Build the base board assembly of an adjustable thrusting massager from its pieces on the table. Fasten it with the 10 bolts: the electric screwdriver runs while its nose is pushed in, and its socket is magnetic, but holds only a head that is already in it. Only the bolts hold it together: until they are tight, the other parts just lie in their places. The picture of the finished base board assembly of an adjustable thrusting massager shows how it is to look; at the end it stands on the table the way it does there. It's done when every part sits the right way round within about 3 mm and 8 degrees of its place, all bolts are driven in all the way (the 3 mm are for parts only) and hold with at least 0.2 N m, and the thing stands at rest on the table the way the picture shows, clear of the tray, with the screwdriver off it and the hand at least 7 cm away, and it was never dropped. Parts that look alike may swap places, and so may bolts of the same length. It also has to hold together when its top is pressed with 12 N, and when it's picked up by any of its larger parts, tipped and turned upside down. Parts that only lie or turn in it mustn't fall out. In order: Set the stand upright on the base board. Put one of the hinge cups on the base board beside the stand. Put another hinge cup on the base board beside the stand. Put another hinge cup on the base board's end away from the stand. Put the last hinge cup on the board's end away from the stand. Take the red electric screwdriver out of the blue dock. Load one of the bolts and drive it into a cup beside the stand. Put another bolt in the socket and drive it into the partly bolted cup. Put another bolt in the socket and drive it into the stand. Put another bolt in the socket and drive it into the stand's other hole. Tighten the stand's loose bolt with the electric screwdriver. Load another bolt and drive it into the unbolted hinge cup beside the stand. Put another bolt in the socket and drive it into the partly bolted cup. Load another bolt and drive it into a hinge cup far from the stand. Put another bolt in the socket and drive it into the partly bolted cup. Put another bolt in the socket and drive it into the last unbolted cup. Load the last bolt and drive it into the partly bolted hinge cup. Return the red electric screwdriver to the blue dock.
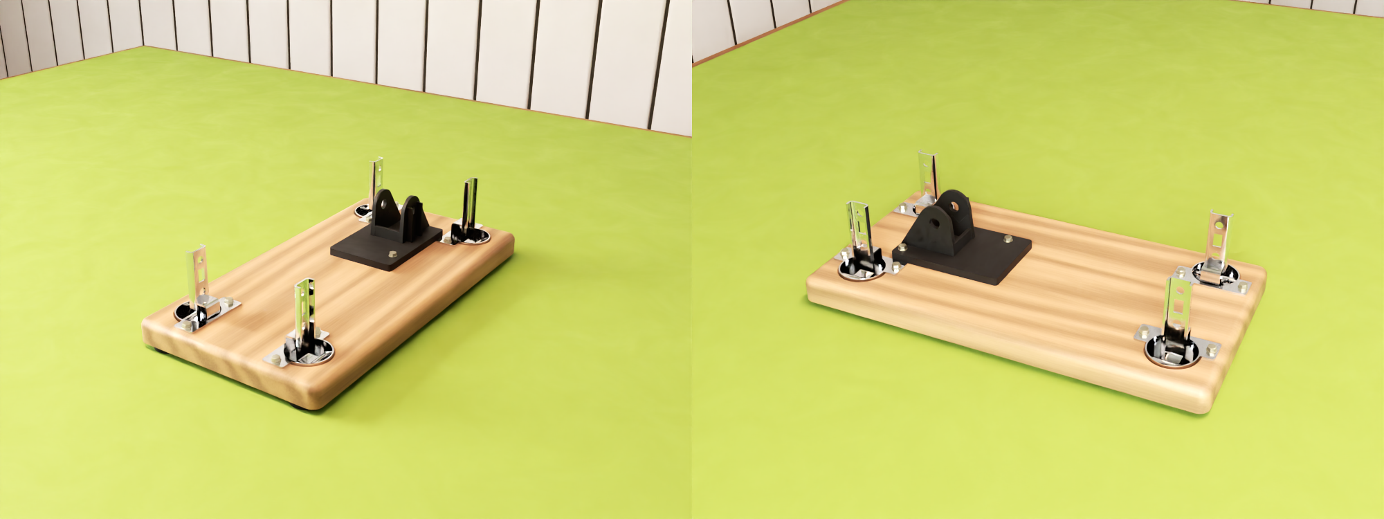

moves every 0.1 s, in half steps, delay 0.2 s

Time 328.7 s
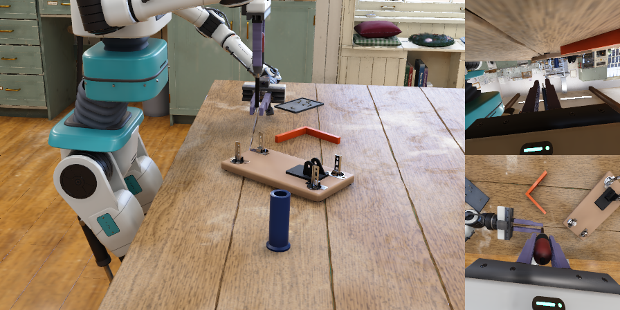C521 R517596676498600501482501402033e502537601 L516633674480504402598501480016e482588782

hold
hold
hold
hold
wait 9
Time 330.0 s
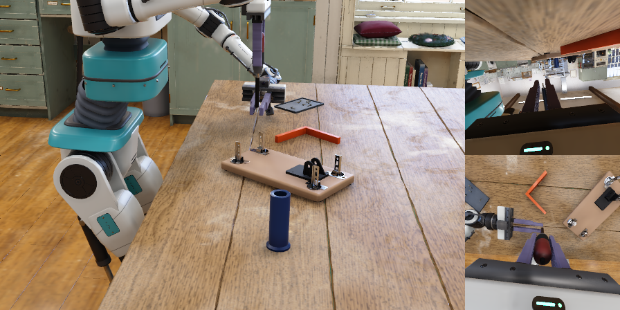C521 R517596676498600501482501402033e502537601 L516633674480504402598501480016e482588782

hold
hold
hold
hold
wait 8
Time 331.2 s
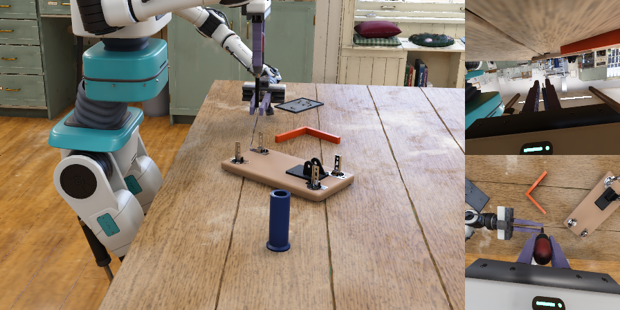C521 R517596676498600501482501402033e502537601 L516633674480504402598501480016e482588782

hold
L501500502
R499492496 L503500510
R501486489500496500500 L506500523503500497500
R506482469500488500500 L514502546513498488500
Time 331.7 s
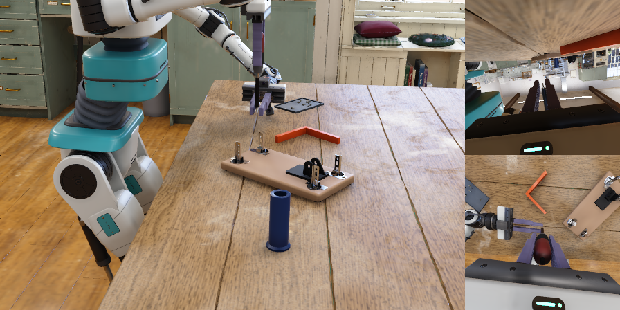C521 R517596676498600501482501402033e502537601 L516633675480504402598501480016e482588782

R513482447500478500500 L527506565524496481500
R520490425500470500500 L542510580538496471500
R522500411499466502500 L550512588551496464494
R523500407499464502500 L558516594556498461500
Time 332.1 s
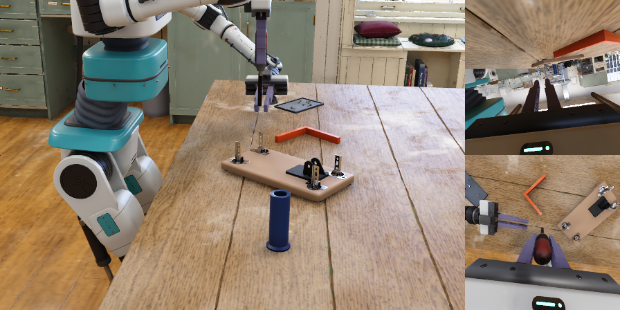C521 R519593667499600501495501400033e501536595 L521634687484519403598492482016e479582787

R525496405500462500500 L561516598558500460500e492436523
R527496404500462500500 L564512601559504464500
R525496407500462500500 L564506603561506465500
R528498408499462498500 L565508605564508467500
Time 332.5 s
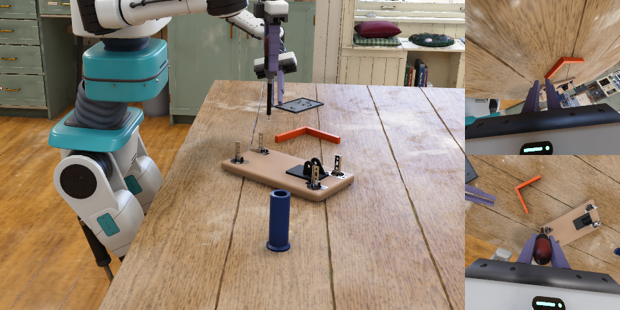C521 R525593645498600501523501403033e496539578 L534638708497561421593472475016e476567795

R528498408498462499500 L563508608565510471500
R526498409498462501500 L560510610566510475500
R524500409500462500500 L560508612566512477500e526478487
R520502410500464500500e466506457 L560504610567514480500
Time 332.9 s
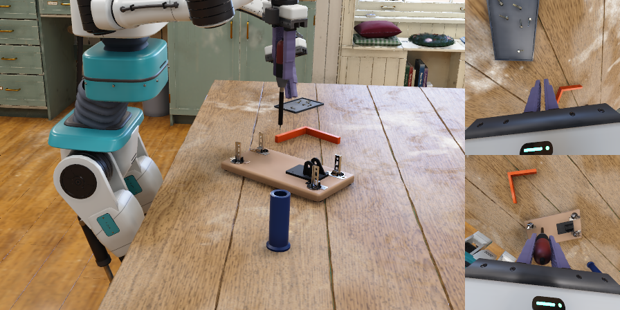C521 R530593623498600500551501414033e489542565 L549639733511590457583468454010e477560795

R519504414500466500500 L559500607568514484500
R516514434499472498500 L554504597565512489500
R511526456498482499500 L546512587556510494500
R507532478498490501500 L530522558538506494500
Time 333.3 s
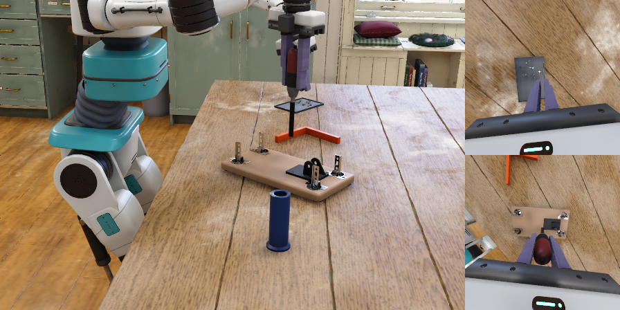C521 R535594603498600500572501430033e482544555 L562639758523597504573485433010e483555791

R502540493 L514534531522504496500
R499544498 L505532513
R498540501 L501524504
R498528501 L498512499
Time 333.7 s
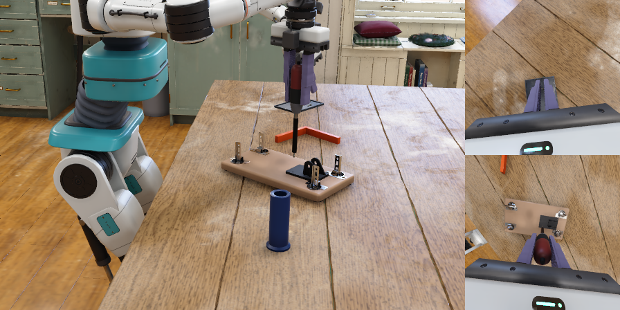C521 R536603599498600499576501435033e480548552 L569643769527593526570500428010e489557787

R498518501
hold
hold
hold
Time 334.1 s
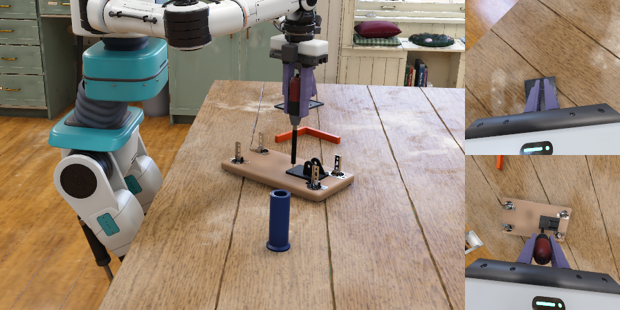C521 R536609599498600499576501435033e479551552 L569645769527593527570500428010e490558786

R500498500
hold
hold
hold
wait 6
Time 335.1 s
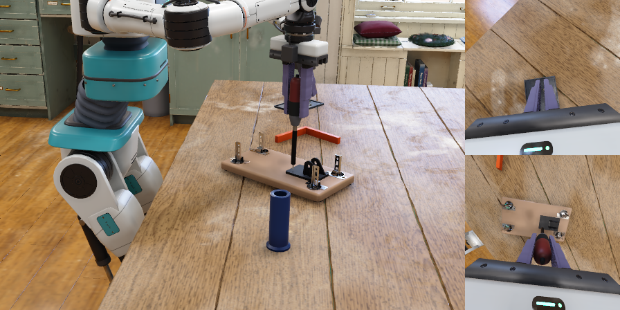C521 R536609599498600499576501435033e479551552 L569645769527593527570500428010e490558786

hold
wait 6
R500500500
R500508500
R500512500
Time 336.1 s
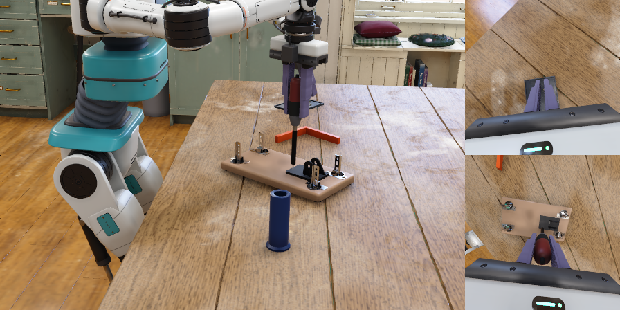C521 R536609599498600499576501435033e479551552 L569645769527593527570500428010e490558786

R502508501
R502502501
R501502504
hold
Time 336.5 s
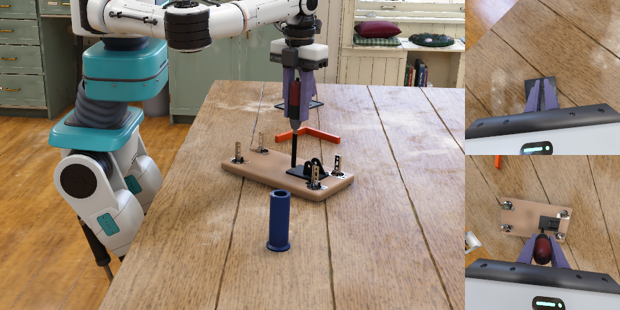C521 R536611599498600499576501435033e479552552 L569645769527593527570500428010e490558786

R496500501
hold
R497500497
hold
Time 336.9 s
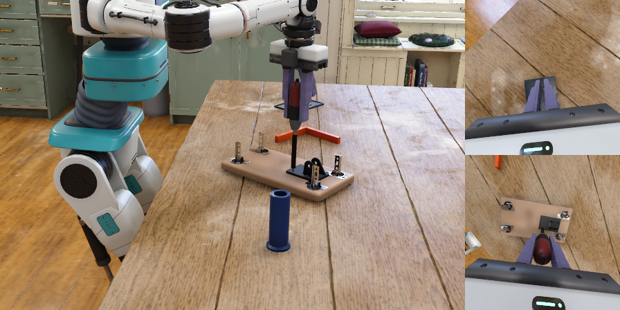C521 R536612599498600499576501435033e480552552 L569645769527593526570500428010e490558786

R499500498
R502500499
hold
R502500501
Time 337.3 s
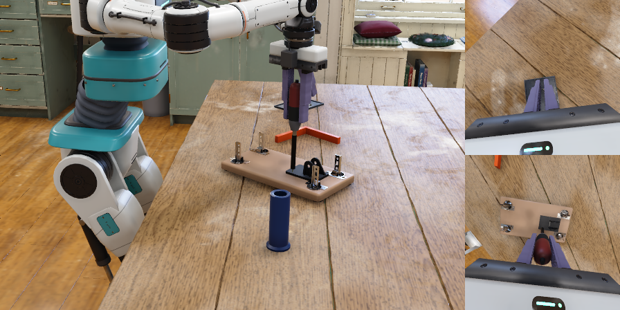C521 R536612599498600499576501435033e479552551 L569645769527593526570500428010e490558786

hold
R501500502
R499500502
hold
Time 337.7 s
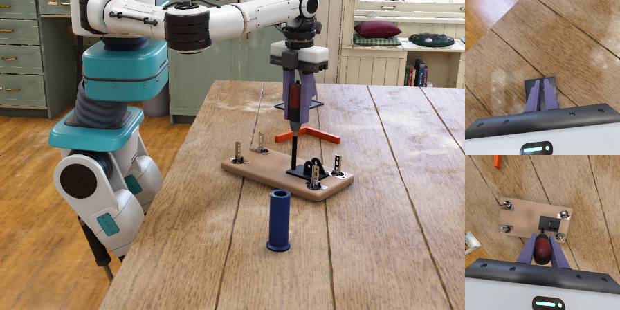C521 R536612599498600499576501435033e479552552 L569645769527593527570500428010e490558786

R498500499
hold
R502500499
hold
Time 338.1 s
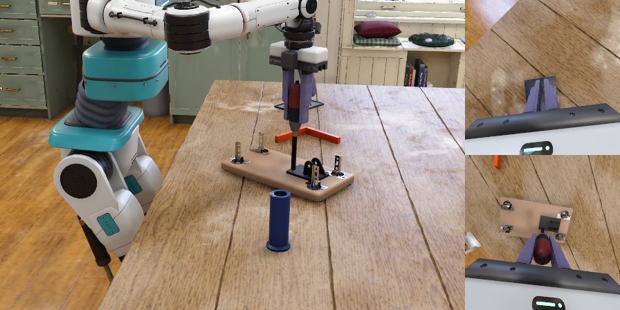C521 R536613599499600499576501435033e479552552 L569645769527593526570500428010e490558786

R501500502
R499500502
R496500501
R496500499
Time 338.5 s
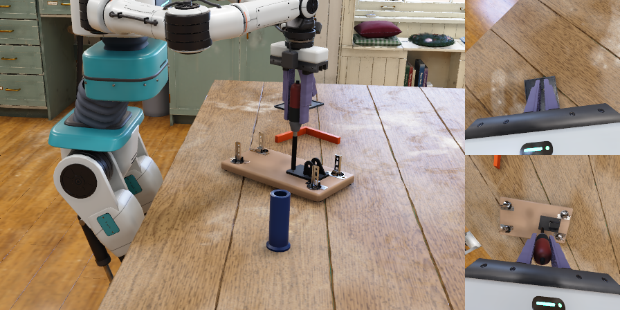C521 R536612599498600499576501435033e480552552 L569645769527593526570500428010e490558786

hold
R499500498
hold
R501500498
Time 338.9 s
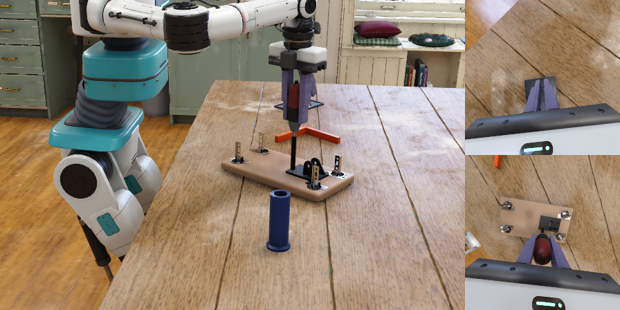C521 R536612599499600499576500435033e479552551 L569645769527593526570500428010e490558786

hold
R502498501
hold
R501498502
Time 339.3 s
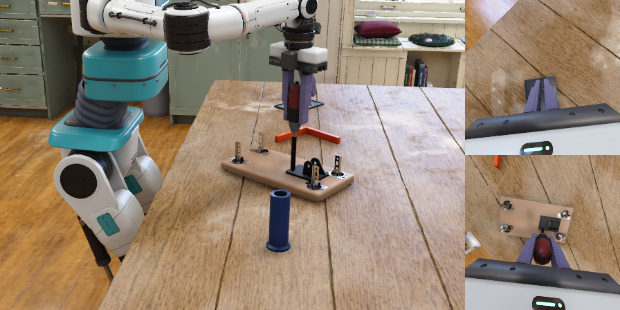C521 R536613599498600499576501435033e479552551 L569645769527593527570500428010e490558786

R499500502
hold
R498500501
hold
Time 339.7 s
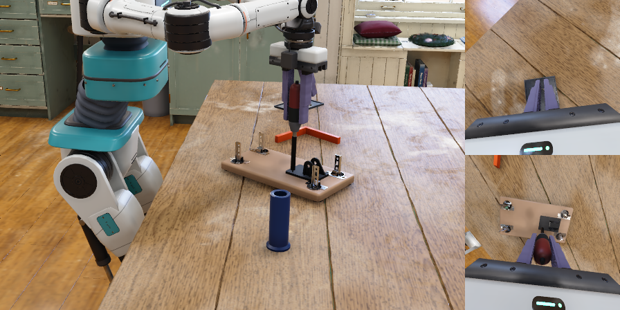C521 R536613599498600499576500435033e479552552 L569645769527593527570500428010e490558786

R499500498
hold
R500500500
R501500502
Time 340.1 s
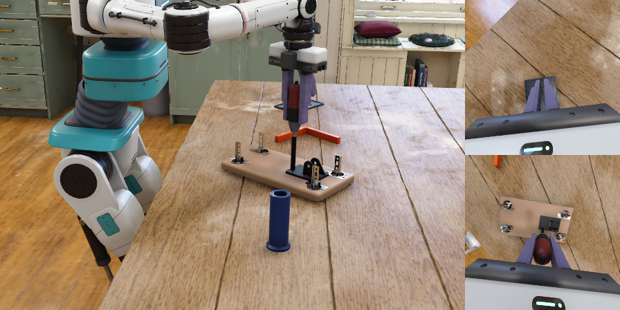C521 R536613599498600499576501435033e479552551 L569645769527593526570500428010e490558786

hold
hold
hold
hold
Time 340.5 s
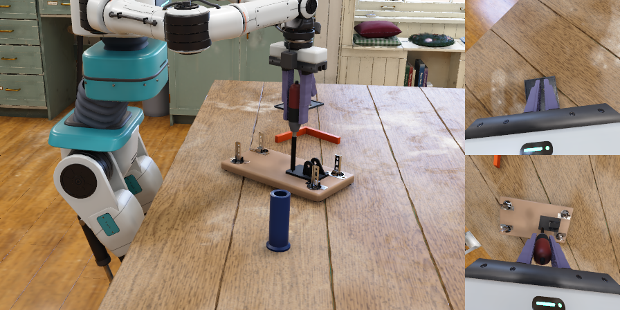C521 R536613599498600499576500435033e479552552 L569645769527593526570500428010e490558786

Re502566508
hold
hold
hold
hold
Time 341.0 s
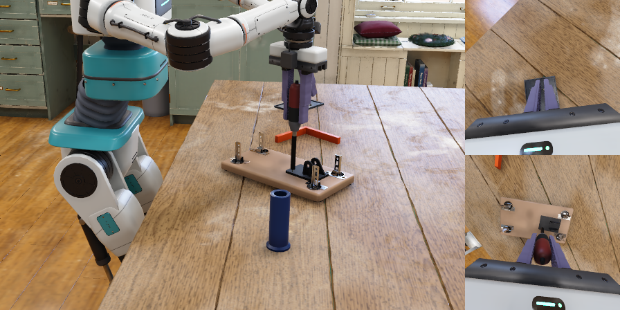C521 R536612599498600499576501435033e480561553 L569645769527593526570500428010e490557786

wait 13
R501500498
R501498498
R499496498
R499498498
